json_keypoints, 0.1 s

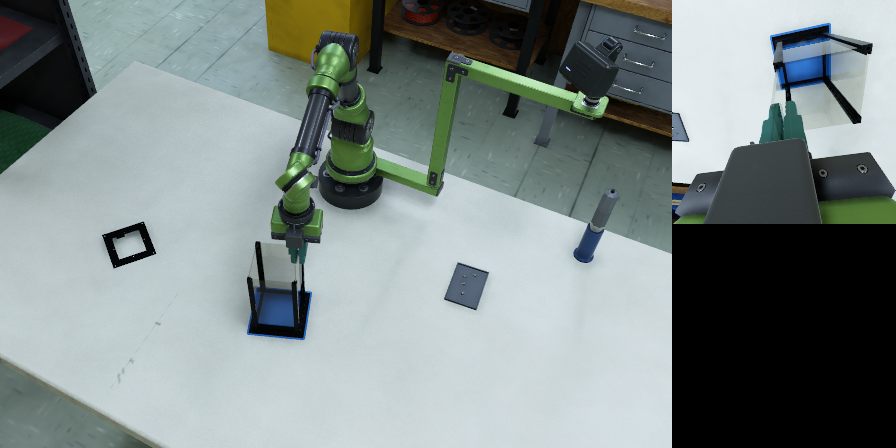R 412 82 219, 0 -1 -100, 37 -93 0, 6. Camera 1149 536 1326, -58 -29 -76, -46 89 1
{"arm": {"points": [412.8, 82.9, 338.7, 407.5, 94.2, 218.6, 417.0, 70.0, 218.7]}}

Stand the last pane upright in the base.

{"arm": {"points": [412.8, 83.8, 314.7, 408.3, 92.9, 194.7, 415.7, 74.0, 194.7]}}
